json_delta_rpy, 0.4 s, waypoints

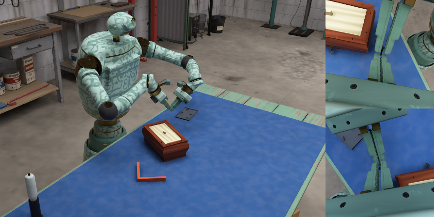R 443 16 163, 29 51 -81, 87 -50 -1, 6. L 456 36 141, -36 -62 -70, -86 51 0, 2. Base. Camera 1428 -1550 1087, -48 75 -45, 83 55 2

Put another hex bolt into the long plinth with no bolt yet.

{"right": {"position": {"x": -0.1, "y": 0.0, "z": 0.1}, "rotation": {"roll": 0.1, "pitch": -0.1, "yaw": 0.0}, "grip": 0.00}, "left": {"position": {"x": 0.5, "y": -0.2, "z": 0.4}, "rotation": {"roll": 0.0, "pitch": 0.0, "yaw": 0.1}, "grip": 0.15}}
